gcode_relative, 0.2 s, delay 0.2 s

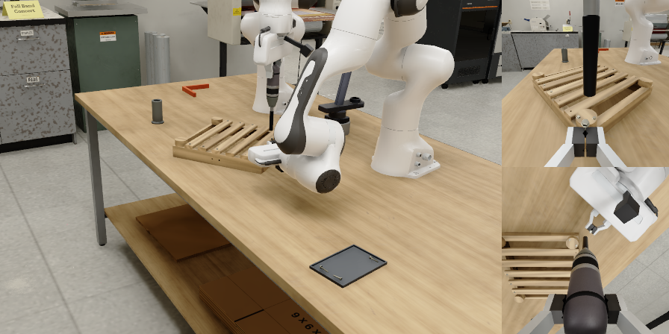R 456 248 322, 0 1 -100, 82 57 0, 35. L 461 272 119, -9 -100 0, -100 9 0, 2. Camera 1286 1488 658, -49 -79 -38, -86 52 3

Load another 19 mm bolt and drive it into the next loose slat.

T1 G91 G1 X2.6 Y5.0 Z-5.7 A0.0 B0.0 C0.0 S0.0
T2 G91 G1 X0.0 Y0.0 Z0.0 A0.0 B0.0 C0.0 S0.0
